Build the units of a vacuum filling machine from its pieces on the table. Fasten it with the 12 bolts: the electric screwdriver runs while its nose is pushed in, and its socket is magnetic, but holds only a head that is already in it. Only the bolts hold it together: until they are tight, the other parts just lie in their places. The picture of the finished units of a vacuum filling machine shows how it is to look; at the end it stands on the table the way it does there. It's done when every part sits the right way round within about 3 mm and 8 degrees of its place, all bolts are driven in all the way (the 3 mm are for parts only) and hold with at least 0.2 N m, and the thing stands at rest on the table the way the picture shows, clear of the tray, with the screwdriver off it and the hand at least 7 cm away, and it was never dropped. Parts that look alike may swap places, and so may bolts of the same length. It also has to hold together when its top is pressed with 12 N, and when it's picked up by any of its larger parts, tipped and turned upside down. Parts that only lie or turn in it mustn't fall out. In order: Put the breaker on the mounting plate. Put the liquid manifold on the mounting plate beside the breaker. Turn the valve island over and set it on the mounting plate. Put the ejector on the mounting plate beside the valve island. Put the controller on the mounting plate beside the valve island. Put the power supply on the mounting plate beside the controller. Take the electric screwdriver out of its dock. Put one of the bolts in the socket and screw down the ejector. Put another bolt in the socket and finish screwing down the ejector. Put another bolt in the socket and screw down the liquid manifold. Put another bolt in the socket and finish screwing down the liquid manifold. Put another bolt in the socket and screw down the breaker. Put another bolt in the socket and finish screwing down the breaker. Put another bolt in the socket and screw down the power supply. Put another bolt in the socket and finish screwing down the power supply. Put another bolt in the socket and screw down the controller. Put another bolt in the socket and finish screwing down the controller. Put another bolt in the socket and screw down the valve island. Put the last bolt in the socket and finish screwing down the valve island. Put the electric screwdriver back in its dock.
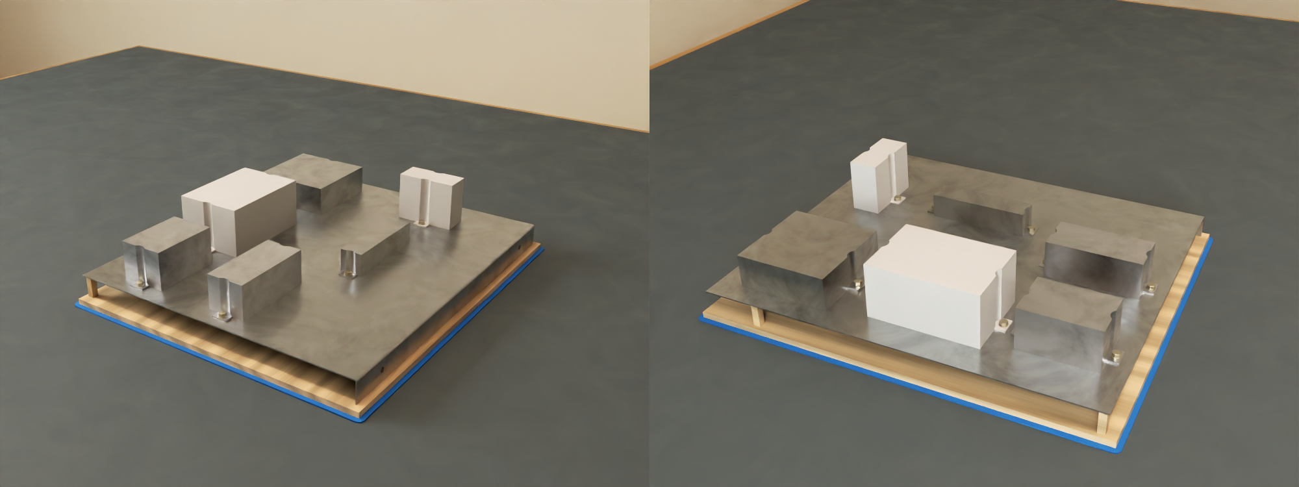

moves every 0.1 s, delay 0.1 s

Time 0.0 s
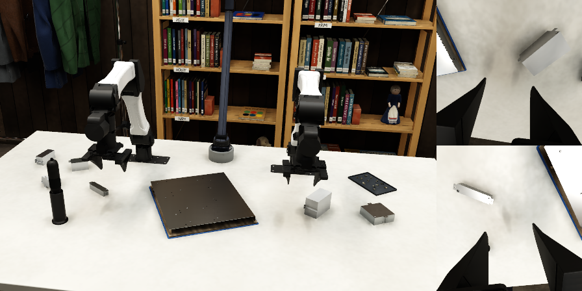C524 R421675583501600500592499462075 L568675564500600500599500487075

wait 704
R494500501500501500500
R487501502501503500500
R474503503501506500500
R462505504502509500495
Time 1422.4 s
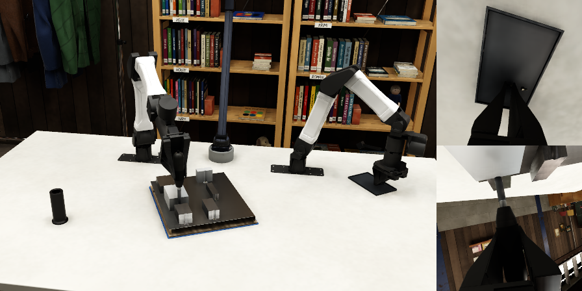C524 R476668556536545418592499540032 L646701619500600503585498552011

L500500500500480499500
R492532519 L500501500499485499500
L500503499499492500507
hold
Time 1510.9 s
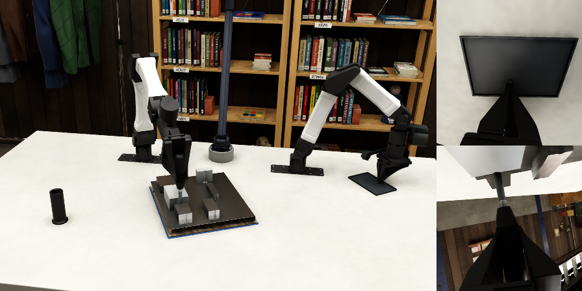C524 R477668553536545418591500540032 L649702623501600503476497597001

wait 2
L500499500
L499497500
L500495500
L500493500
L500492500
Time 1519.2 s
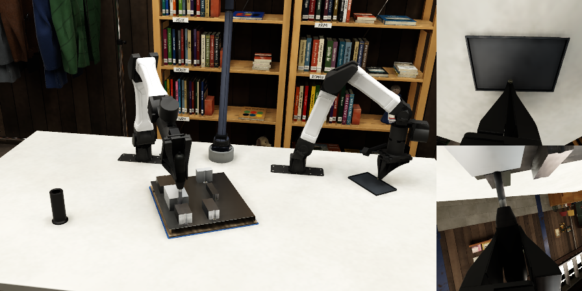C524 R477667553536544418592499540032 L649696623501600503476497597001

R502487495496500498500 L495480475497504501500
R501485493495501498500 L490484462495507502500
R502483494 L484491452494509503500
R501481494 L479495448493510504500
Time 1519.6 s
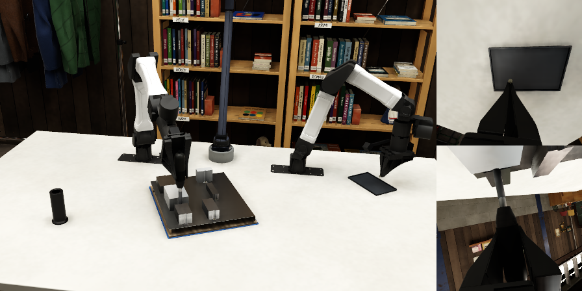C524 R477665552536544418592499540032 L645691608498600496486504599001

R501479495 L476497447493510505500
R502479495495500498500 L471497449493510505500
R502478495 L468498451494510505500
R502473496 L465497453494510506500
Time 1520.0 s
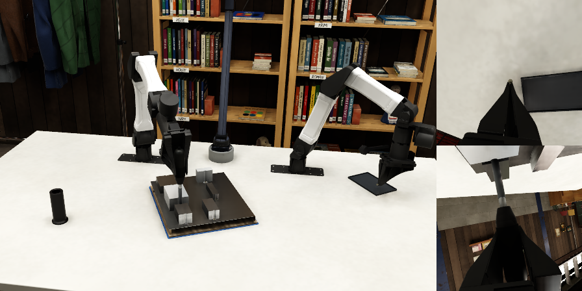C524 R478662553536543418592499540032 L636690591492599489497511599001

R501465497495500498500 L464497456495510506500
R504455499492497495500 L460497458495510506500
R508450501489494492500 L457497460496510507500
R513452504485491490500 L454497463496510507500
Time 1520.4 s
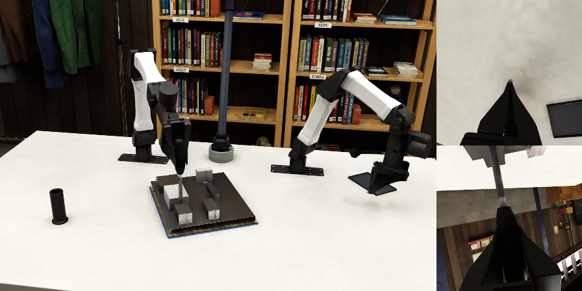C524 R478651554540539417590497543032 L622689575483597484509518598001

R514455506483489489500 L452497465496510507500
R514458510482487488500 L450495469497510507500
R513459513482486488500 L448494472498510508500
R513463517482485490500 L447493476498510508500
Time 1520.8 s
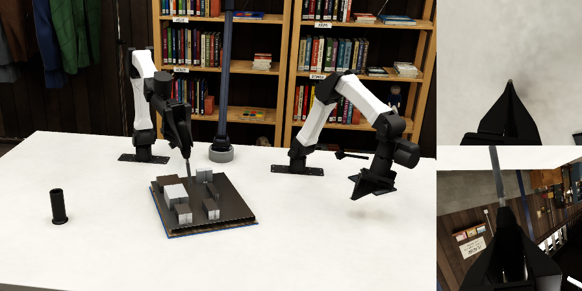C524 R483640559557521420582494557032 L604687562472594483520524595001

R512467521482485491500 L446493479498510508500
R511472526482484492500 L445494483499510508500
R509477529482484493500 L445495486500510508500
R508483533483483494500 L444494488500510508500
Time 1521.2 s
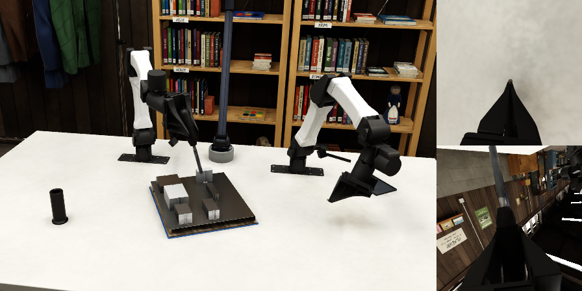C524 R486634568573503431569497573032 L584685555460591485530528591001

R508489534485483495500 L444493490500510508500
R508495529487486496500 L442492494501510507500
R508499520489490497500 L441492497502511507500
R506498509491494498500 L441491501502511508500
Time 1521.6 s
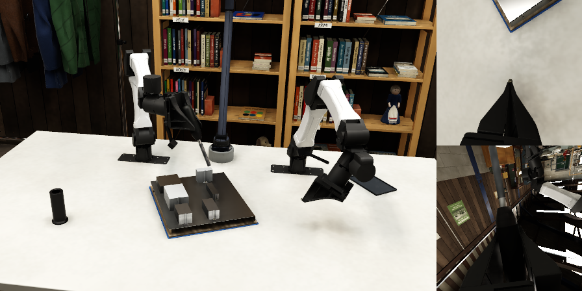C524 R489636579584493446554503584032 L563682552450586492539531587001

R504495502 L441491503503510508500
R502492498 L441492507503510507500
L442493511504510507500
L443493515504510507500
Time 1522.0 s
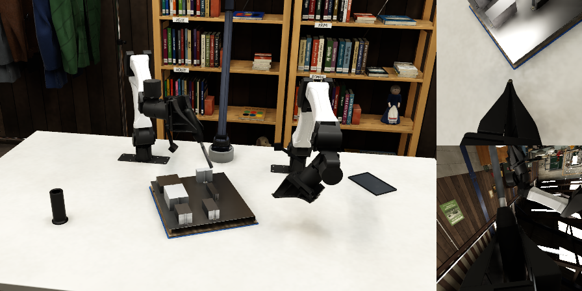C524 R490638580585492448552504585032 L541679554442581502548533582001

L444492517504510507500
L445492521505511507500
L447492524505511507500
L449492527505510506500
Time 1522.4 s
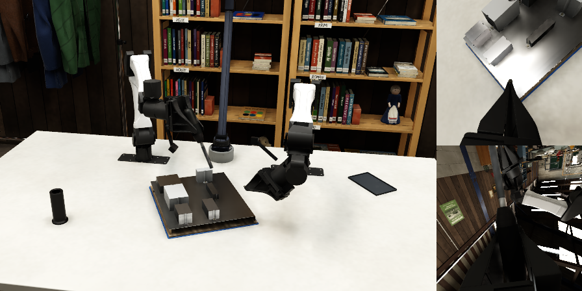C524 R490638580585492448552504585032 L520676561435575514556533576001

L452491528505510505500
L460492524505508504500
L469493519504507504500
L480495513
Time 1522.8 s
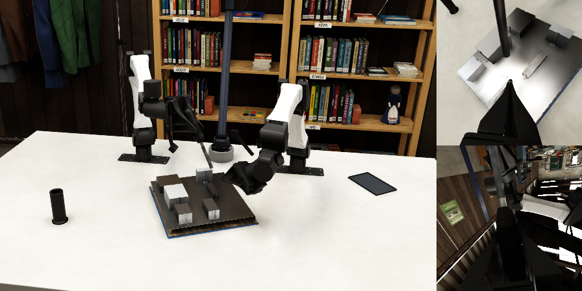C524 R490638580585492448552504585032 L505673570433570526562532571001

L488497508502503501500
L493497504
L496496502
L498496502
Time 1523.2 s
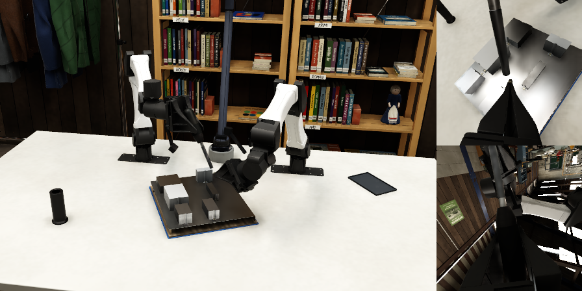C524 R490638580585492448552504585032 L502672572434569529564532570001

L498496502
hold
hold
hold
hold
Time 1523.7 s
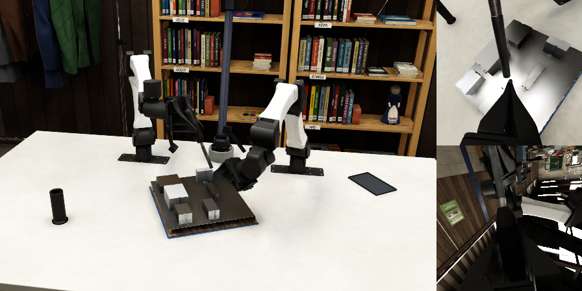C524 R490638580585493448552504585032 L501671572434569529564532570001

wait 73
L499498500502499501500
L499497501503498501500
L499496501504498500500
L499496501504499500500
L498495501
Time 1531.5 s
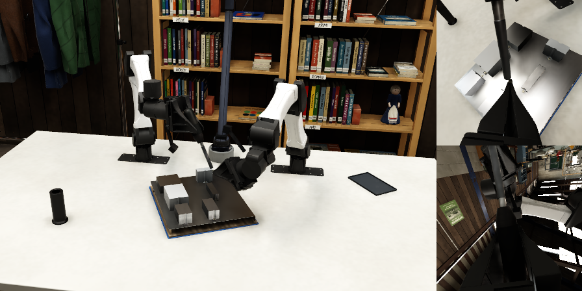C524 R490638580585493448552504585032 L501670572433568530562530572001

L498496501
L498497501
R501489500 L498497502501500501500
R501490500495500499500 L498497502
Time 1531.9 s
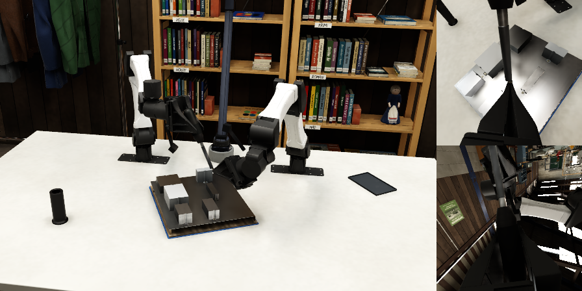C524 R490638580585493448552504585032 L500669573433567531562529573001

R500491500496500499500 L498497501
R500492499 L498496501502500502500
R500493499497501499500 L497495500
L496495500
R500494499 L496494499
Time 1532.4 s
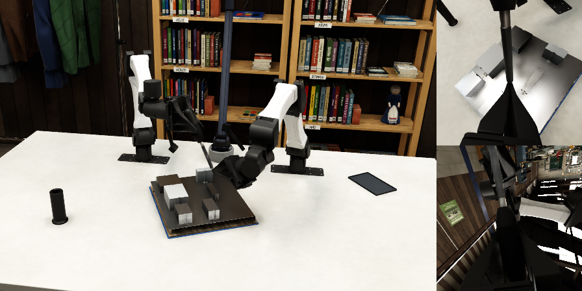C524 R490638580585493448553504585032 L500669572433567531562529573001

R500495499497500499500
L496495500503499502500
R500496500498500500500 L497495501507496500500
R500496500 L498495501512493497500
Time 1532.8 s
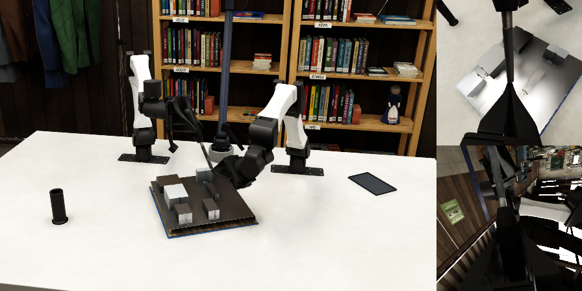C524 R490638579585492448553505585032 L499668572433567532561526575001

L499495502514492496500
R501497500500500499500 L499494503514492496500
R501498500 L499494503513492496500
L499493504511493497500
